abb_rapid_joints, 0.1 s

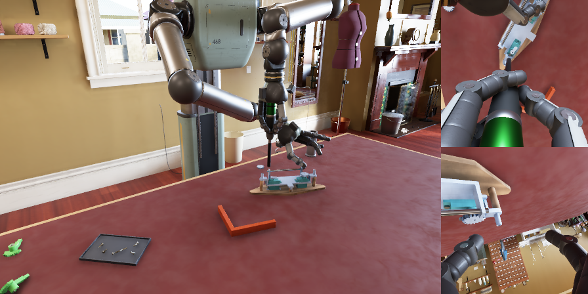R joints 56 16 -112 102 19 -70 9, 508 89 865, 75 25 -61, -12 96 24, 75, tips 0 -47 145, 23 100 132, 0 45 147, -23 102 129. L joints 96 1 -103 91 -77 5 0, 475 -65 992, 2 -1 -100, 100 1 2, 22, tips 0 11 145, 23 4 140, 0 -29 148, -23 4 141. Torso joints 817. Base. Camera 1121 -671 1256, -79 50 -35, 54 84 -2
T_ROB_R: MoveAbsJ [56.2,16.0,-112.5,101.6,19.1,-70.5,9.2], vmax, fine, tool0;
T_ROB_R: g_MoveTo 75.0;
T_ROB_R: Set_thumb [0.0,-47.3,145.0];
T_ROB_R: Set_index [23.0,99.6,131.8];
T_ROB_R: Set_middle [0.0,45.4,146.6];
T_ROB_R: Set_ring [-23.0,102.3,129.3];
T_ROB_L: MoveAbsJ [96.2,1.1,-102.8,90.7,-76.7,4.6,0.0], vmax, fine, tool0;
T_ROB_L: g_MoveTo 22.5;
T_ROB_L: Set_thumb [0.0,11.0,144.7];
T_ROB_L: Set_index [23.0,3.8,140.1];
T_ROB_L: Set_middle [0.0,-29.2,148.0];
T_ROB_L: Set_ring [-23.0,3.5,140.5];
Set_torso [816.9];
Set_base [0.0,0.0,0.0];

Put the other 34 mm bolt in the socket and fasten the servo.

T_ROB_R: MoveAbsJ [56.2,16.0,-112.5,101.6,19.1,-70.4,9.2], vmax, fine, tool0;
T_ROB_R: g_MoveTo 74.5;
T_ROB_R: Set_thumb [0.0,-46.9,145.0];
T_ROB_R: Set_index [23.0,103.6,127.9];
T_ROB_R: Set_middle [0.0,45.3,146.7];
T_ROB_R: Set_ring [-23.0,102.9,129.5];
T_ROB_L: MoveAbsJ [96.2,1.1,-102.7,90.7,-76.8,4.6,0.0], vmax, fine, tool0;
T_ROB_L: g_MoveTo 7.2;
T_ROB_L: Set_thumb [0.0,-12.1,132.6];
T_ROB_L: Set_index [23.0,3.9,140.1];
T_ROB_L: Set_middle [0.0,7.8,133.1];
T_ROB_L: Set_ring [-23.0,2.9,140.5];
Set_base [0.0,-1.0,0.0];
